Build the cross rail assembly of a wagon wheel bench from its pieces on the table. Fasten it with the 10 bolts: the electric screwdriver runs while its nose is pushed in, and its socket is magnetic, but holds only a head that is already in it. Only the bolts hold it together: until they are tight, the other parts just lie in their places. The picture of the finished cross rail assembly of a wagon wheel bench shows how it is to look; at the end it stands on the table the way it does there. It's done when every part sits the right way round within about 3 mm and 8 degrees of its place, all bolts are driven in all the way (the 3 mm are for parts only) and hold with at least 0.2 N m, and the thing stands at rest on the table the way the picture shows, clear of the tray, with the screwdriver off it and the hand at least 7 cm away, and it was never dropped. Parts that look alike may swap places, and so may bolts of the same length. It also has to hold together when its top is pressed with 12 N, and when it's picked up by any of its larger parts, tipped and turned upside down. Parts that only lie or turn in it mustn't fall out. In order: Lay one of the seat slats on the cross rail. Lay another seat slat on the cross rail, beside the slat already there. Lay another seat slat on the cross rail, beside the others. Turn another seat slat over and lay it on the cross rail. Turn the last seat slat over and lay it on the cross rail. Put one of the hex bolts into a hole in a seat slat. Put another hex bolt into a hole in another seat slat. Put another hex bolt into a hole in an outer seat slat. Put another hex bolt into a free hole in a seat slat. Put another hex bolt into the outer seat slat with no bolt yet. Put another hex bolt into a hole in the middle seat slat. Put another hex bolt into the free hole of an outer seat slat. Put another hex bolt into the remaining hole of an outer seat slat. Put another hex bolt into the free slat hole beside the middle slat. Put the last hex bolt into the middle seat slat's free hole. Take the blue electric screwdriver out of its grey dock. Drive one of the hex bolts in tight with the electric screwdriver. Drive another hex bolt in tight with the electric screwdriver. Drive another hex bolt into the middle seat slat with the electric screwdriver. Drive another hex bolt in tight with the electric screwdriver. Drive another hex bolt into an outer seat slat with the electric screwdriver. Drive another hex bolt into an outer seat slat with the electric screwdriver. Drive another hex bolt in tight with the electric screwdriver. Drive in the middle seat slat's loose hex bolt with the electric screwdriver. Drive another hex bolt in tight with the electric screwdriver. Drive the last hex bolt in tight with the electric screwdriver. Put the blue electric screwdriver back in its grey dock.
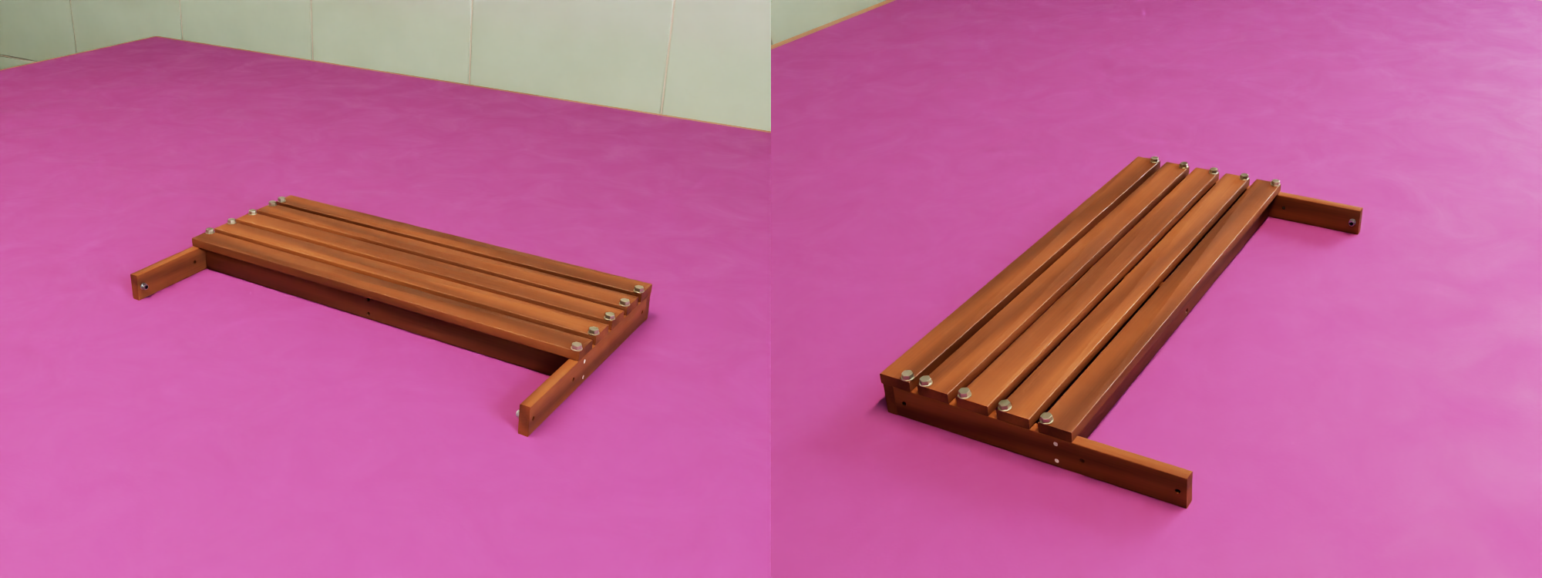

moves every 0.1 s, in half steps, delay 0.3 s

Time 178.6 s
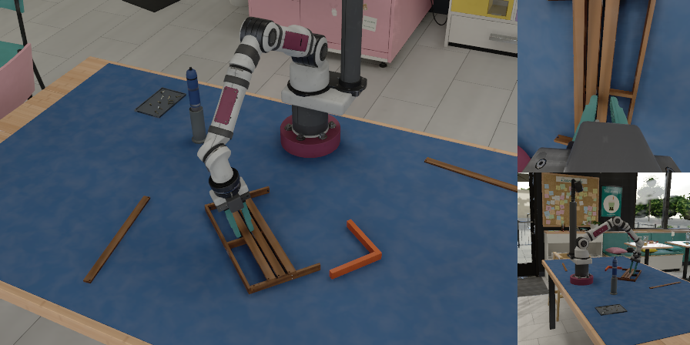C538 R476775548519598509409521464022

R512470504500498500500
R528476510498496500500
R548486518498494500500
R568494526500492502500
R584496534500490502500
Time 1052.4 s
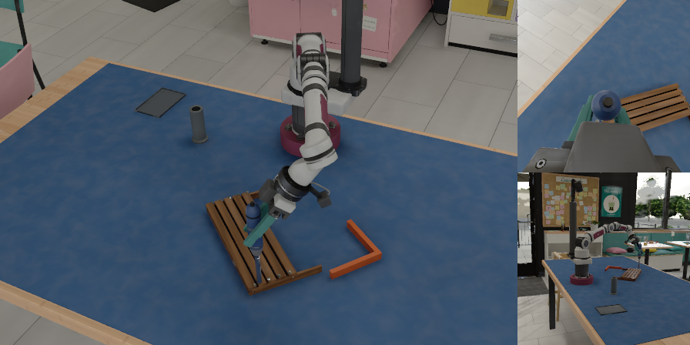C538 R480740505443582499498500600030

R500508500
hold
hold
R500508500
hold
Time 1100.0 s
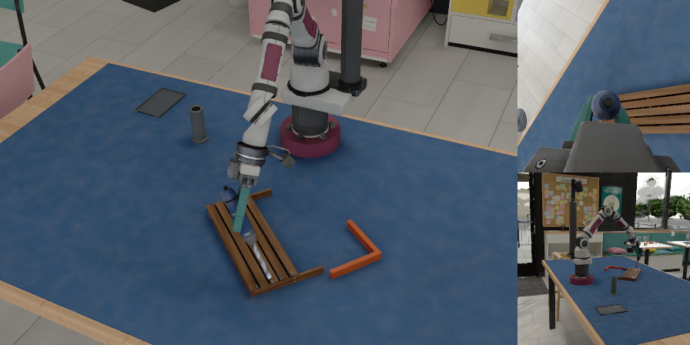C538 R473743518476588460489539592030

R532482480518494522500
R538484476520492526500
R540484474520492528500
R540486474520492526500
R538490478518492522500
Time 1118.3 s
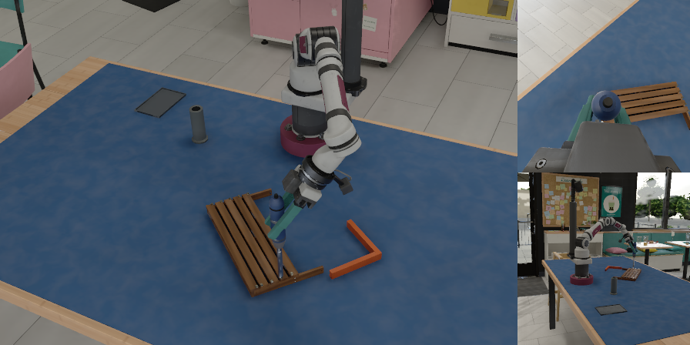C538 R491738508443582491485500599030

R502502500
R504500502
hold
R502500502
hold
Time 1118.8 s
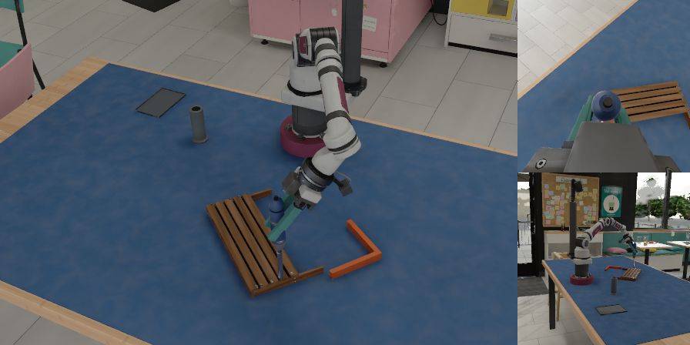C538 R492739508443581491485500599030

hold
hold
hold
hold
hold
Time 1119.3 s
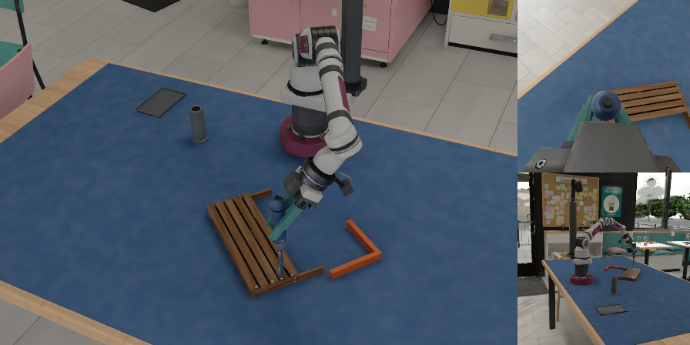C538 R492739508442581491485500599030

hold
hold
hold
hold
hold
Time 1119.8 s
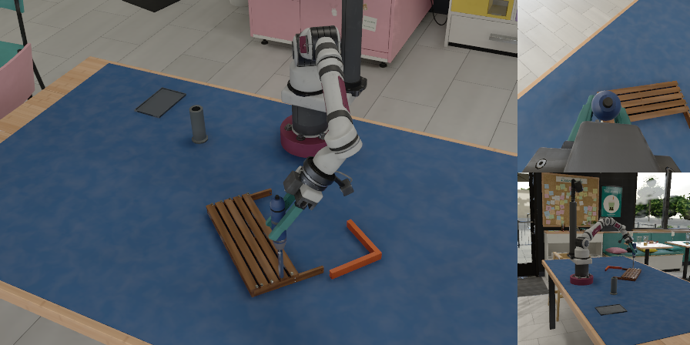C538 R492739508443581491485500599030

hold
hold
hold
hold
hold
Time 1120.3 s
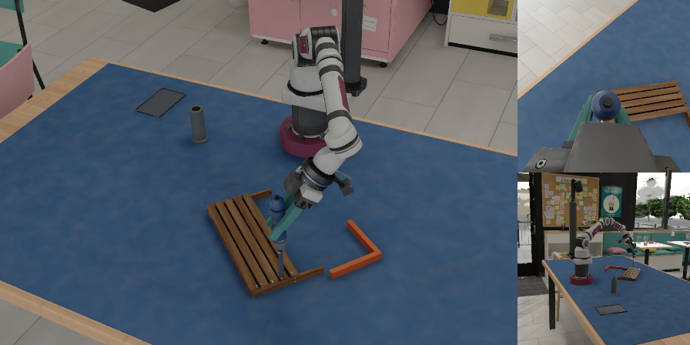C538 R492739508443581491485500599030

hold
hold
hold
hold
hold
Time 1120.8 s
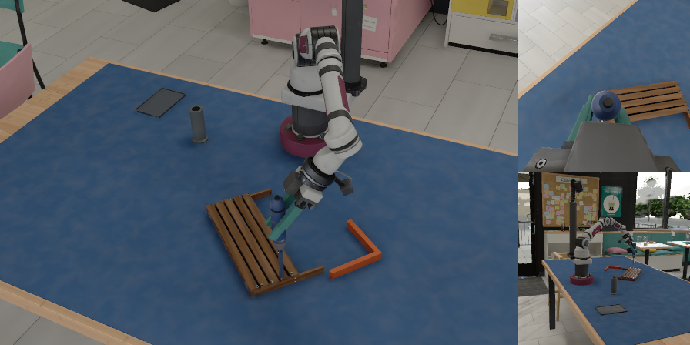C538 R492739508443581491485500599030

hold
hold
hold
hold
hold
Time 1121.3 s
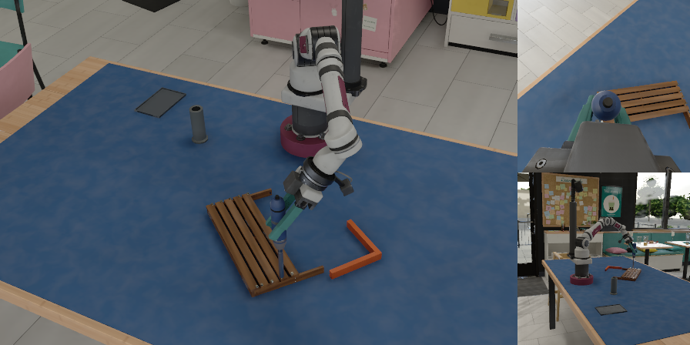C538 R492739508443582491485500599030

hold
hold
hold
hold
hold
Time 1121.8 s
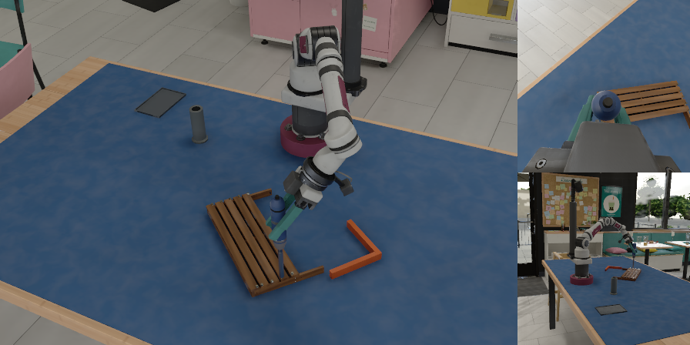C538 R492739508443582491485500599030

hold
hold
hold
hold
hold
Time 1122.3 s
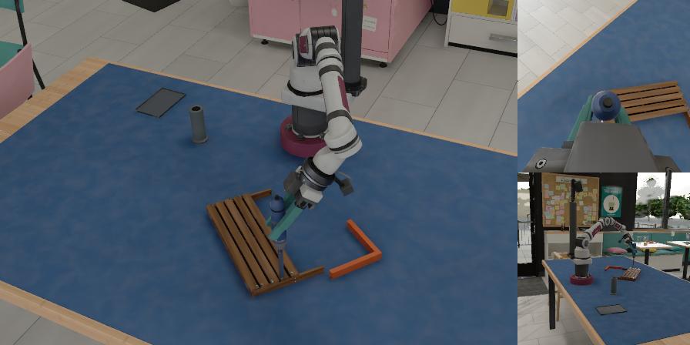C538 R492739508443582491485500599030

hold
hold
hold
hold
hold
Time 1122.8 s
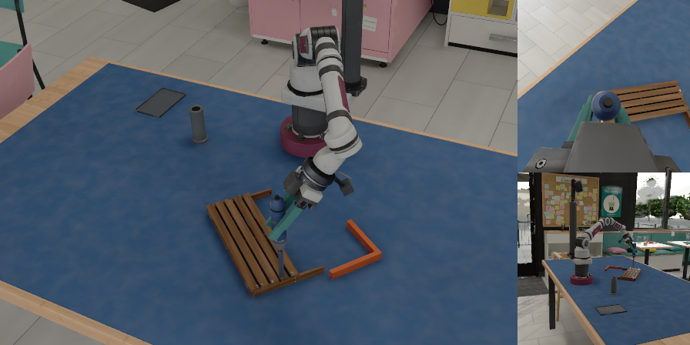C538 R492739508443582491485500599030

hold
hold
hold
hold
hold
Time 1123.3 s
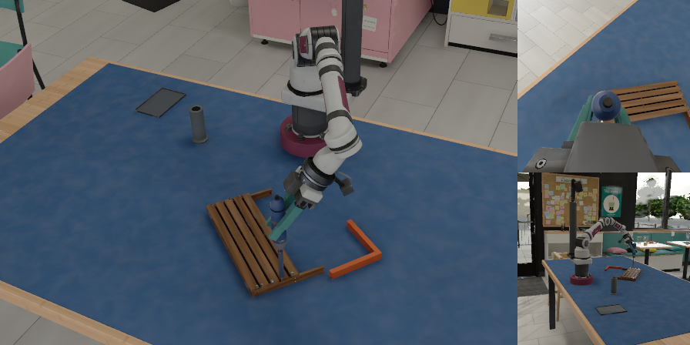C538 R492739508443582491485500599030

hold
hold
hold
hold
hold
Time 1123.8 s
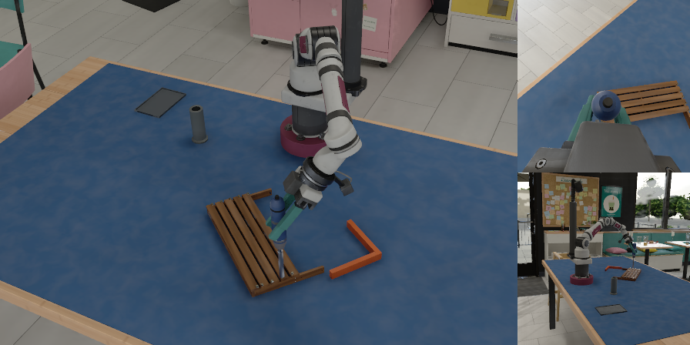C538 R492739508443582491485500599030

hold
hold
hold
hold
hold
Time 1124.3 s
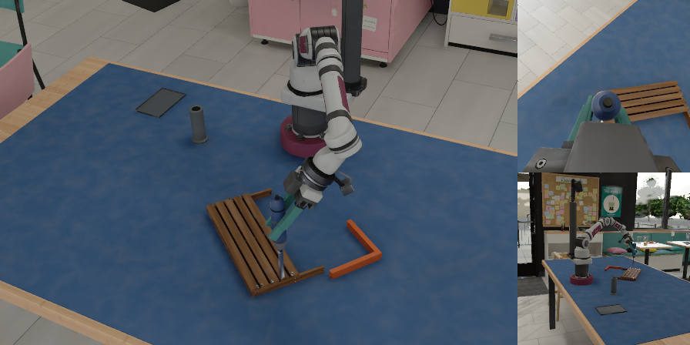C538 R492739508443582491485500599030

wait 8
R502500500
hold
R502500500
R502500500
hold
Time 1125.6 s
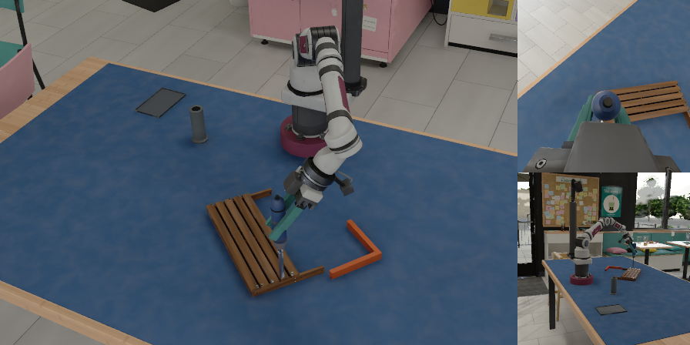C538 R492739508443581491485500599030

hold
hold
hold
hold
hold
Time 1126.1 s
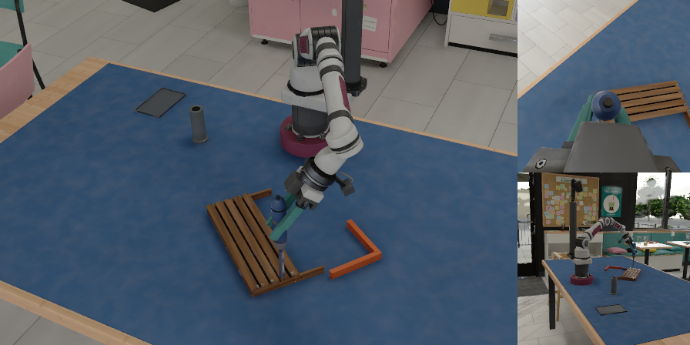C538 R492739508442581491485500599030

hold
hold
hold
hold
hold
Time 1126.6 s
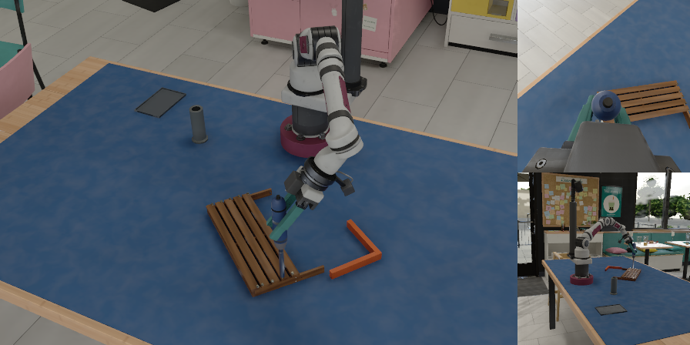C538 R492739508443581491485500599030

hold
hold
hold
hold
hold
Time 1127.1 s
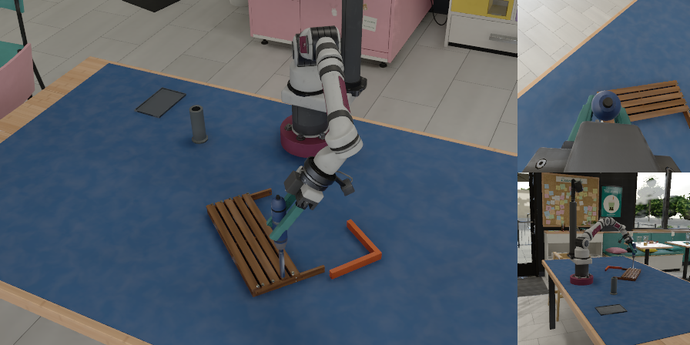C538 R492739508443582491485500599030

hold
hold
hold
hold
hold
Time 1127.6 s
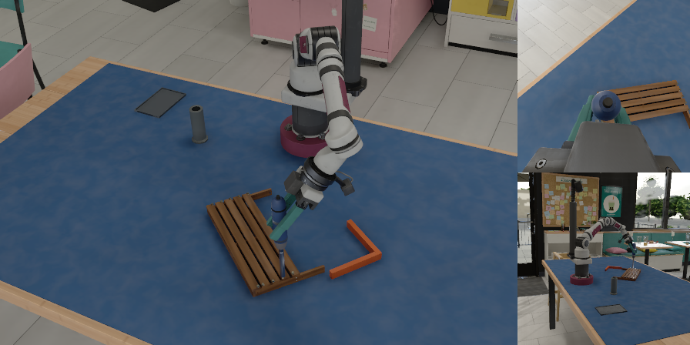C538 R492739508443582491485500599030

hold
hold
hold
hold
hold
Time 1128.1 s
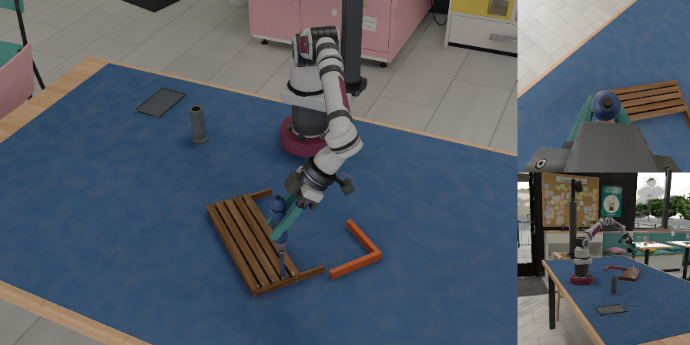C538 R492739508443582491485500599030

hold
hold
hold
hold
hold
hold
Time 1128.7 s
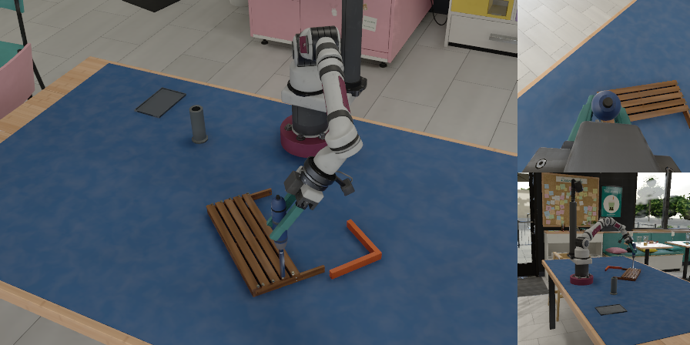C538 R492739508443582491485500599030

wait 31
R500504500
R500506500
R500506500
R500506500
R500508500
hold
hold
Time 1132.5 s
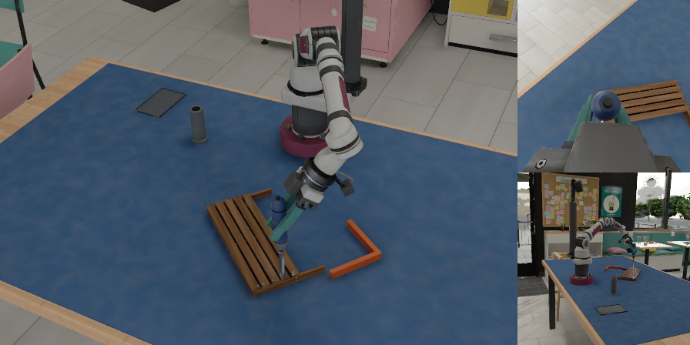C538 R492740508443582491485500599030

R500508500
hold
hold
hold
R500508500
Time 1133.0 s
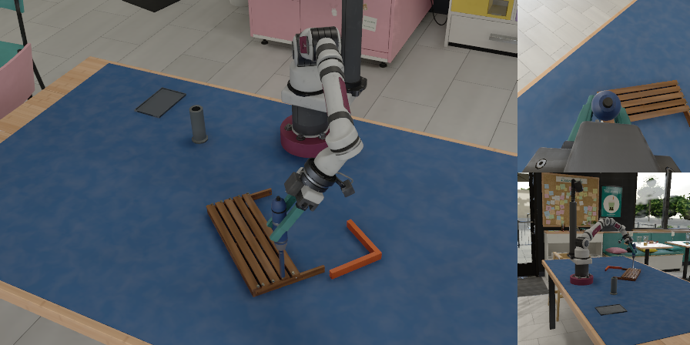C538 R493740508443582491485500599030

hold
hold
hold
R498508500
hold
